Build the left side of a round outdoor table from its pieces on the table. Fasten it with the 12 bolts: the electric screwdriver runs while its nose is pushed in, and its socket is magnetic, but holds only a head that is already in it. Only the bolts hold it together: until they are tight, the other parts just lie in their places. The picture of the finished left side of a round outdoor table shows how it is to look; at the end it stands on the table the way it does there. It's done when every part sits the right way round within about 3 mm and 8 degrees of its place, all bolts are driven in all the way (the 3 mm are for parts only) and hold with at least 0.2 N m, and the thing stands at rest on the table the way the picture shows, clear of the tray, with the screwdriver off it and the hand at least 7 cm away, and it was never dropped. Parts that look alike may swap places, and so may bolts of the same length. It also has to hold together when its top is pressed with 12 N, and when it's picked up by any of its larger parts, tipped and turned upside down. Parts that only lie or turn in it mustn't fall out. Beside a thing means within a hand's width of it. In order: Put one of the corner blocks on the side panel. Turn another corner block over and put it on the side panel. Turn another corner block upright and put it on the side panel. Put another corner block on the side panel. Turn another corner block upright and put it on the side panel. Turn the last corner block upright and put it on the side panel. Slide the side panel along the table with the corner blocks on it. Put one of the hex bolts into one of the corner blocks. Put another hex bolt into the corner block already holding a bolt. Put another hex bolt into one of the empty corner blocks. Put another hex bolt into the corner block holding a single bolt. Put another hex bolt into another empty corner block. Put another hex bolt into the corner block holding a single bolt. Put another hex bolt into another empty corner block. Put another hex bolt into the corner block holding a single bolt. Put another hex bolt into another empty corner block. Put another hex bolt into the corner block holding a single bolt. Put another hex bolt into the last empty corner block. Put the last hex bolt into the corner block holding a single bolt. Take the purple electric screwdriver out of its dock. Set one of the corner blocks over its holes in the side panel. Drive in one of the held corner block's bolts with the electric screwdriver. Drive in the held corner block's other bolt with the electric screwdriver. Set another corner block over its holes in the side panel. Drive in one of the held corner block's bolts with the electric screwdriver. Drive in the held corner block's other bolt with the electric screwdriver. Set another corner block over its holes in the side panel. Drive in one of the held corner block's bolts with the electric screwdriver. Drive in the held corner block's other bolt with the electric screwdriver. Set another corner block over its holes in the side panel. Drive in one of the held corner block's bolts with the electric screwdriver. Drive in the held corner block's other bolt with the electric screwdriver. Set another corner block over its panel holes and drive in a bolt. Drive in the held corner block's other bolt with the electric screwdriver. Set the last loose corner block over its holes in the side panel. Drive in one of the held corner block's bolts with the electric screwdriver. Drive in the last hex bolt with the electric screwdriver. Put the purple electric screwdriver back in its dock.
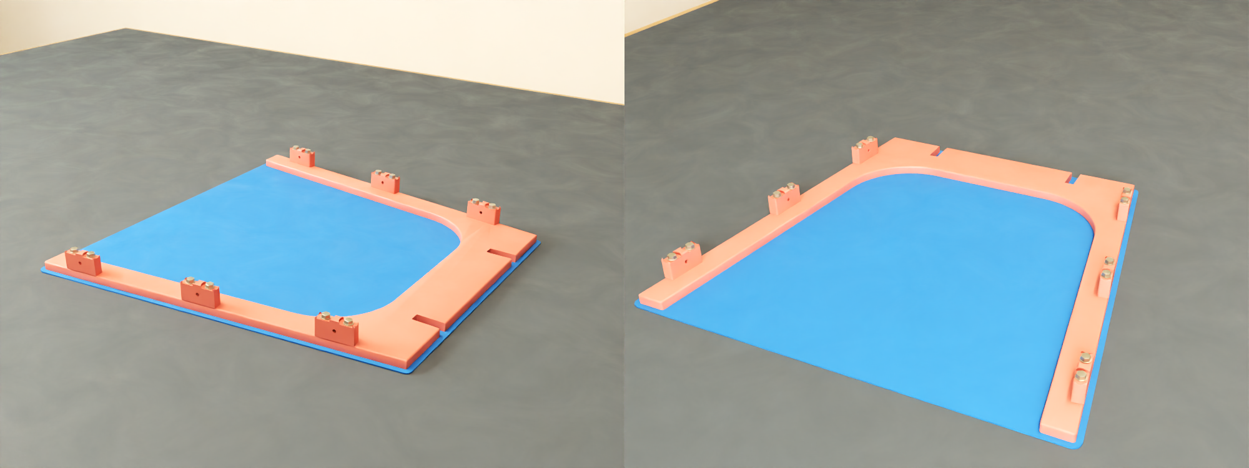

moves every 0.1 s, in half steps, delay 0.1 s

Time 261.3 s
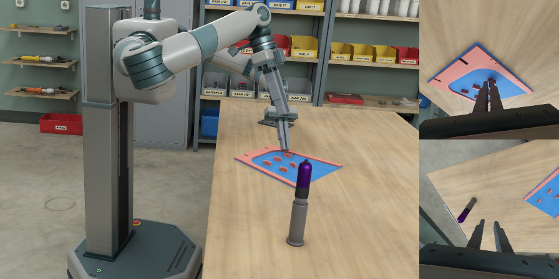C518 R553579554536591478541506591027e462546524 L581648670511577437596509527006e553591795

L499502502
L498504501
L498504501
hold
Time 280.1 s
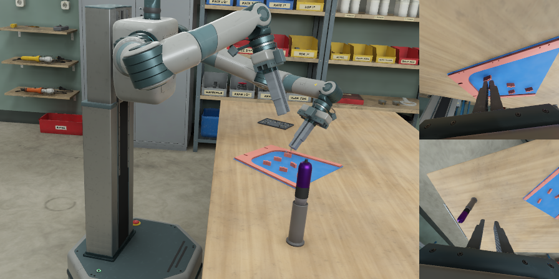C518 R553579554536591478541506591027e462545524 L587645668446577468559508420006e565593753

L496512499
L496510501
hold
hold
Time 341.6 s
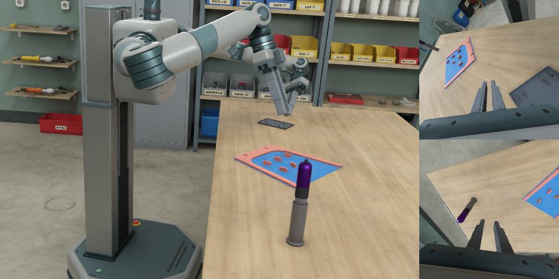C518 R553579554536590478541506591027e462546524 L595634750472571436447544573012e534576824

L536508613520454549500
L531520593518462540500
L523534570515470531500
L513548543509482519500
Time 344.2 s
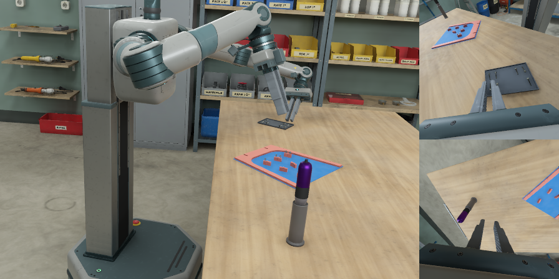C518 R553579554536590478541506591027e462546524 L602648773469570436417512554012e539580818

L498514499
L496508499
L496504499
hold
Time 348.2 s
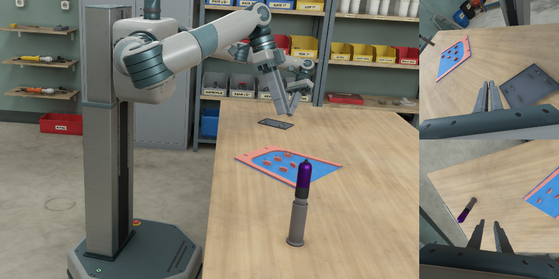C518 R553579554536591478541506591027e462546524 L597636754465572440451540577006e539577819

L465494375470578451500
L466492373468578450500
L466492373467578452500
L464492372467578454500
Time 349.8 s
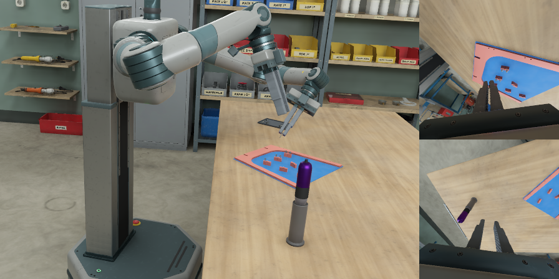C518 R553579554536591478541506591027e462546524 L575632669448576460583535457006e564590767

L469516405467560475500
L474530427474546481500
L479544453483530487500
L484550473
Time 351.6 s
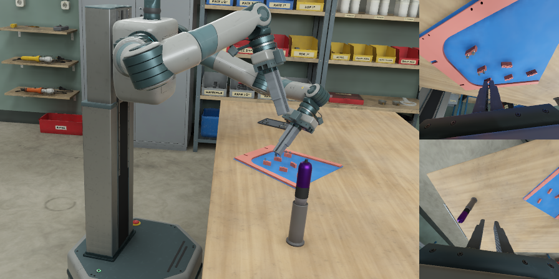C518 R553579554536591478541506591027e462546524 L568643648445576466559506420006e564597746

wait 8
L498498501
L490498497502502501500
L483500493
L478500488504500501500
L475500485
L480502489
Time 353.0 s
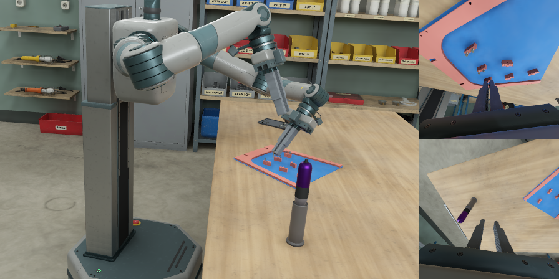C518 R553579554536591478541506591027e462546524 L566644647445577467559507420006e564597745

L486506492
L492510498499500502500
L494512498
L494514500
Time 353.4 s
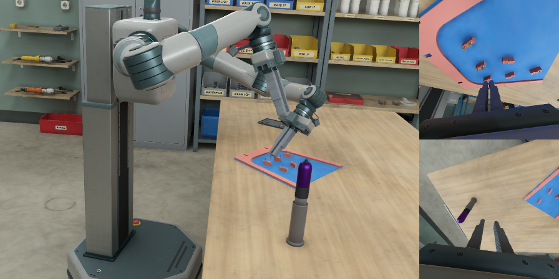C518 R553579554536591478541506591027e462546524 L564645645445577467559508420006e563598744

L494512500
L496510501
L498508501
hold
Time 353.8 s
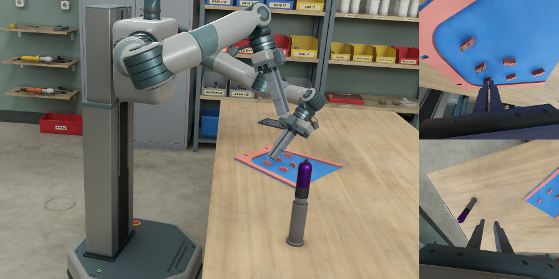C518 R553579554536591478541506591027e462546524 L563647645444576467559509420006e563600743

hold
hold
hold
hold
hold
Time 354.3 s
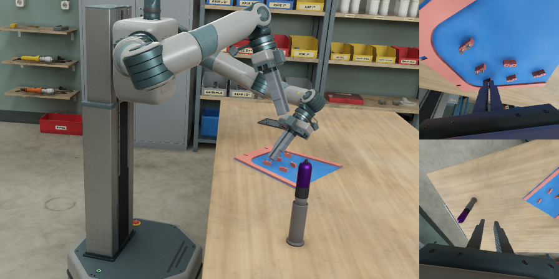C518 R553579554536591478541506591027e462546524 L563648645444576467559509420006e563600743

hold
L499502502
L499504502
hold
L498502501
hold
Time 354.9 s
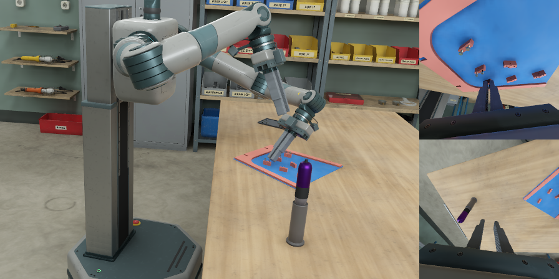C518 R553579554536591478541506591027e462546524 L563649644444576467559509420006e563600743

L498500501500500500514
L498500501500500500506
hold
hold
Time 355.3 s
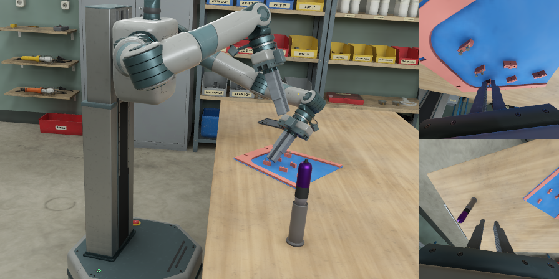C518 R553579554536591478541506591027e462546524 L563649644444576467559509420012e562601743

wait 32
L499494502
L499488504
L499476504
L498458506502498501500
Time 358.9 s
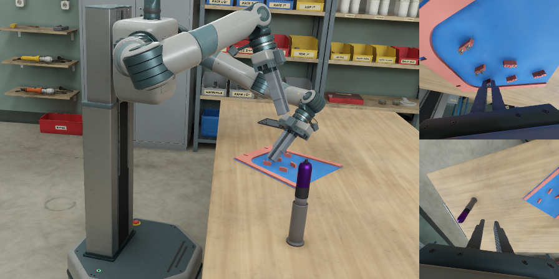C518 R553579554536591478541506591027e462546524 L563648644444576467559509420012e563600743

L498440514504494501500
L501430529511482505500
L503432552518468511500
L503448582528450520500
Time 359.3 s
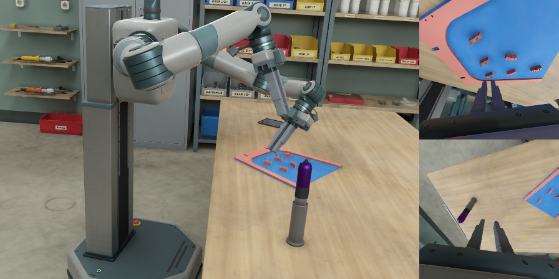C518 R553579554536591478541506591027e462546524 L563639647445577467564513424012e564597746

L506466609536436526500
L506482626541426532500
L508492635545420535500
L507496638546418537500
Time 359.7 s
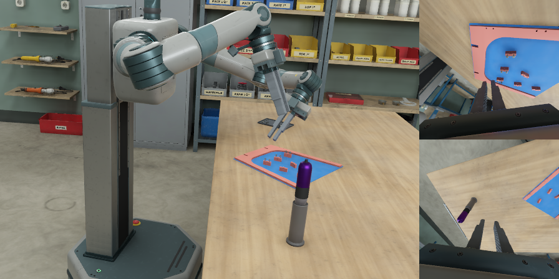C518 R553579554536591478541506591027e462546524 L564634664447576463583536456012e564593763

L507498638545418539500
L507498638545418539500
L507500638545418541500
L508500639545418541500
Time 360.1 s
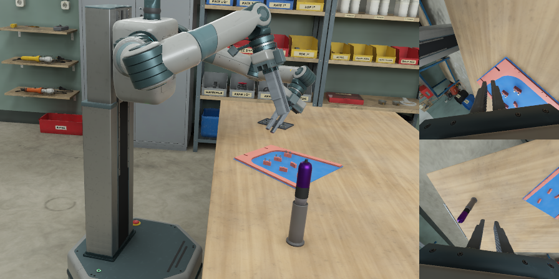C518 R553579554536591478541506591027e462546524 L566633687450575458580559510012e558590786

L508498639544418543500
L509498637544418545500
L507498636543420547500
L509498637541420546500
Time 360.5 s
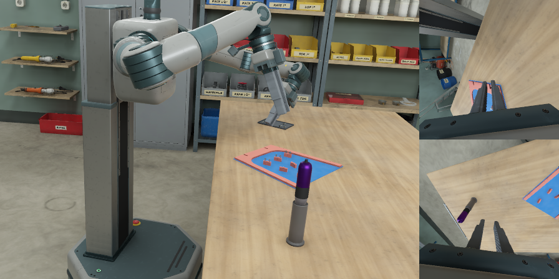C518 R553579554536591478541506591027e462546524 L568634710452574453547567558012e548585806

L509498637541420546500e436456584
L509498637541420548500
L507498636540420550500
L507498636540420550500
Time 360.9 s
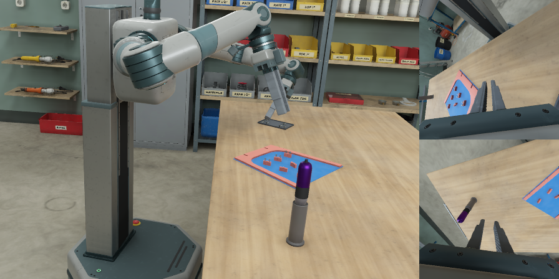C518 R553579554536590478541506591027e462546524 L570634733455573449496556583012e536578821

L505500638540422552500
L507498638538422552500
L507498638537422553500
L506500634536424553500
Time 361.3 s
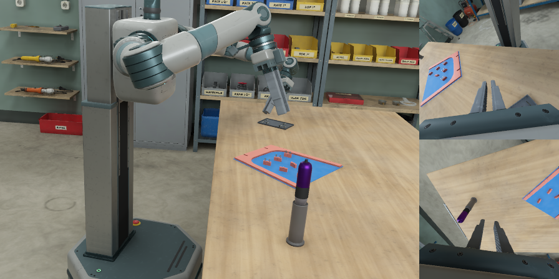C518 R553579554536590478541506591027e462546524 L571634756458572445444528578012e526573831

L506506624532430550500
L506520603527442540500
L504534578521458530500
L502548548513474520500
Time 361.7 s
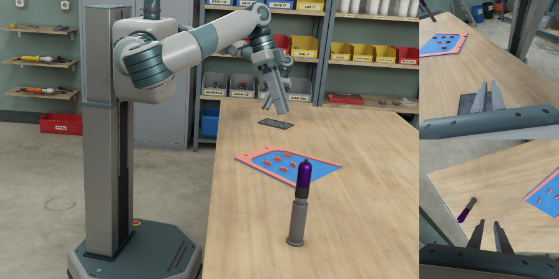C518 R553579555536590478541506591027e462546524 L572636776460570441415496552012e518569837

L500554525508486510500
L499548510
L497536503
L498520501502500501500
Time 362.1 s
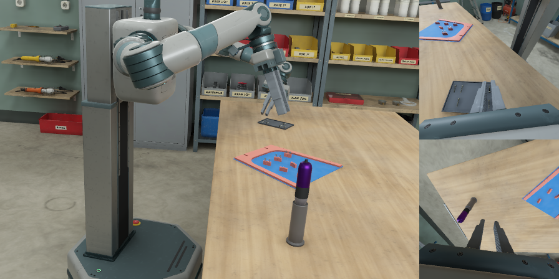C518 R553579554536591478541506591027e462546524 L573644780461570440411488544012e518571836

L498508499
hold
hold
hold
hold
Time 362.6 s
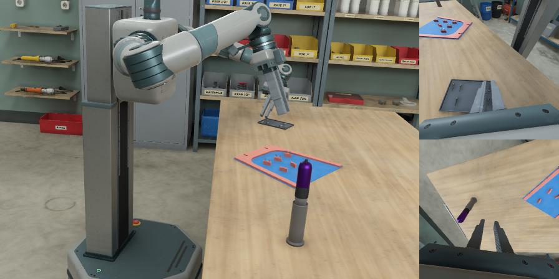C518 R553579554536590478541506591027e462546524 L573646780461570441411488544012e519572836

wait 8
L498502499
L498506499
L499514498500502500500
L499518498
L499520498
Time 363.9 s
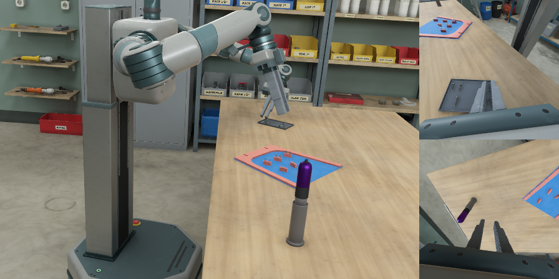C518 R553579554536590478541506591027e462546524 L573647780461570441411488544012e519573836

L498518499
L498514499
L498508499
L500504500
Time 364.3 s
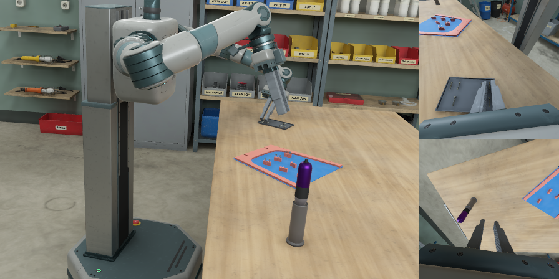C518 R553579554536590478541506591027e462546524 L573651780460570441412488545012e520574835

hold
L500500500501500498488
hold
hold
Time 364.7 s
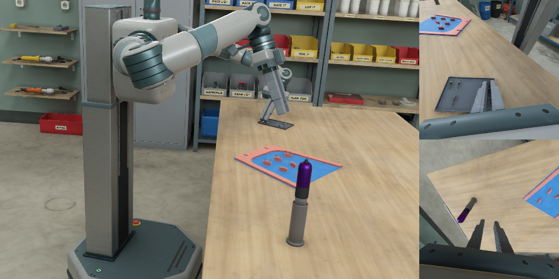C518 R553579554536590478541506591027e462546524 L573651780460570441412488545006e520574835

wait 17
L498496499
L498488499
L499470498
L499450496499502498500
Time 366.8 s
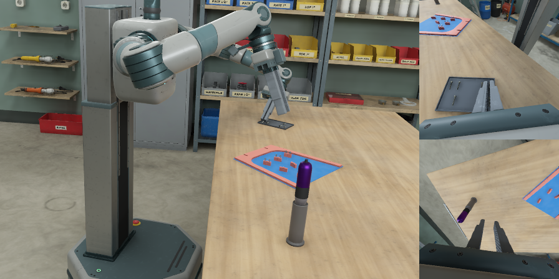C518 R553579554536591478541506591027e462546524 L573651780460570441412488545006e520574835

L499434481496508493500
L499430465491516487500
L500438438486528476500e509484498
L502454414480538468500
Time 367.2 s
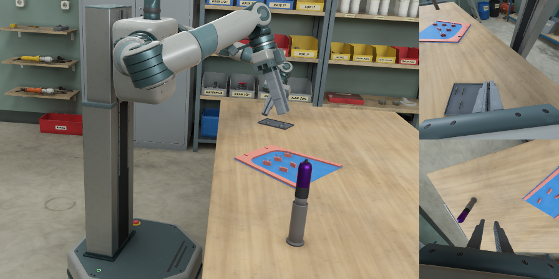C518 R553579555536590478541506591027e462546524 L573642778461571441413492549006e518571836

L502470391474548458500
L502482374471552453500
L502488368468556448500
L503492366468558448500
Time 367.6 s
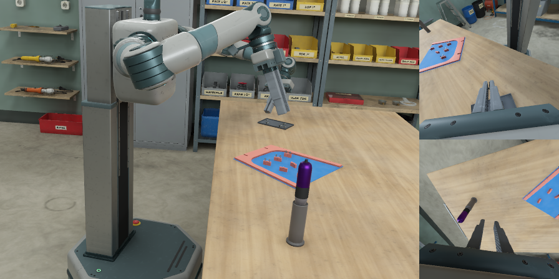C518 R553579554536590478541506591027e463546524 L574636761462572442429517568006e522571834

L502492368469558446500
L500494368471558447500
L500494368471558447500
L503494366471560447500e559526441
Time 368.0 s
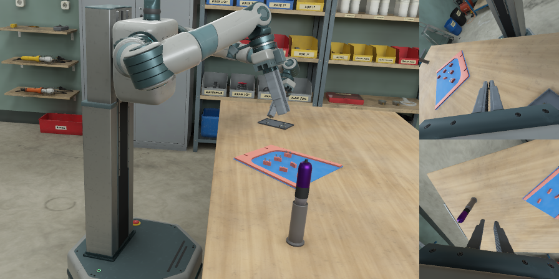C518 R553579554536591478541506591027e463546524 L575635739464573442465547581006e529575828

L505494367470560449500
L505494367471560447500
L505494367473560447500
L504494369473558447500
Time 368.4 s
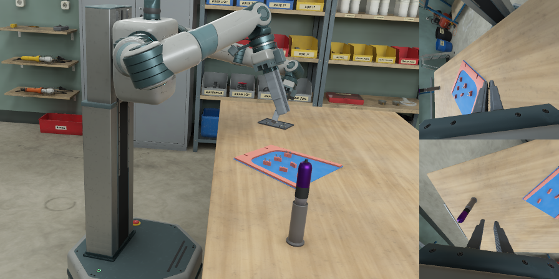C518 R553579554536591478541506591027e462546524 L575634717466574442510564576006e539580818

L504492369473560447500
L503492371475560448500
L504492369475560448500
L505492367475560448500
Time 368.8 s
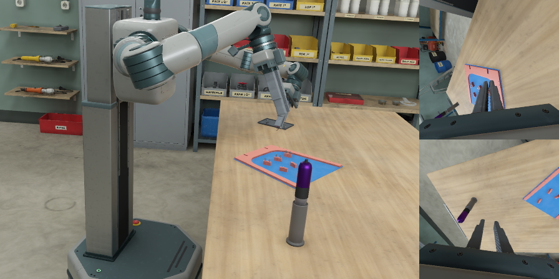C518 R553579554536591478541506591027e462546524 L576633695468575442553564555006e549585804

L503492366475562448500
L503492366477562448500
L502492368477562448500e545510386
L504494369477560448500
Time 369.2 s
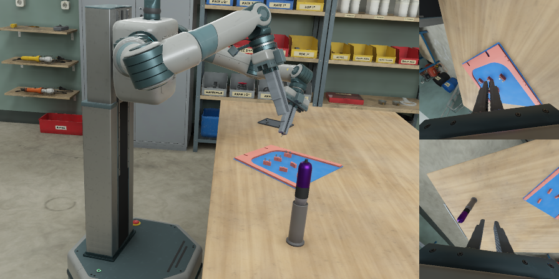C518 R553579554536591478541506591027e462546524 L577632672470576443585549521006e558589787

L505496373478560449500
L505500379480556451500
L503512397482548458500
L499526417486538467500
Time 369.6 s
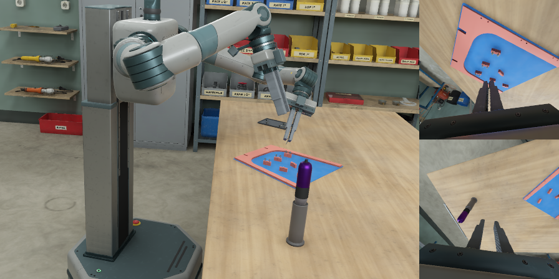C518 R553579554536590478541506591027e462546524 L578632651472577443596522484006e564590767

L497540443489526478500
L495548464493514488500
L496546482
L496538491
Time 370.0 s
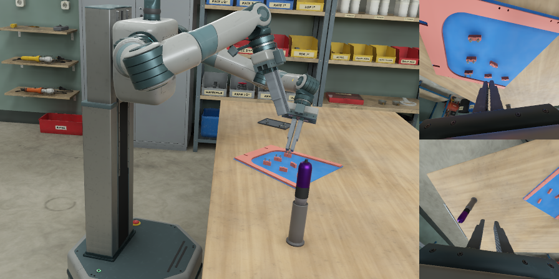C518 R553579554536591478541506591027e462546524 L578638639474578443594507466006e565594757

L497524497501500498500
hold
hold
hold
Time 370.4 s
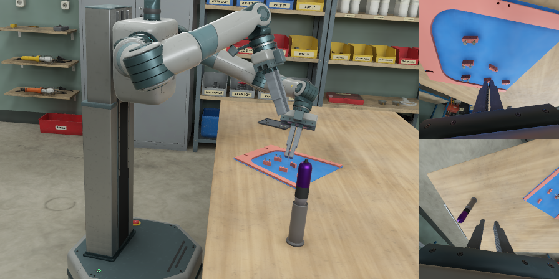C518 R553579554536591478541506591027e462546524 L578643638474578443593505465006e564596755

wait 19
L496500499
L494500492
L490502483499500498500
L490500477499500496500
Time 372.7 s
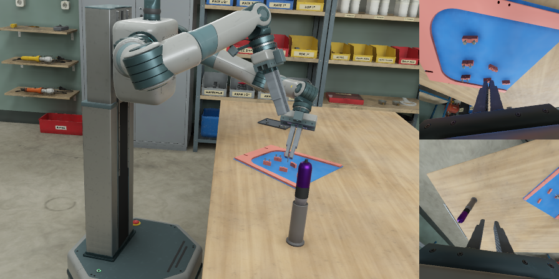C518 R553579554536591478541506591027e462546524 L577643637474578443594505465006e564597755

L490502477
L492504483
L494508492
L495510497
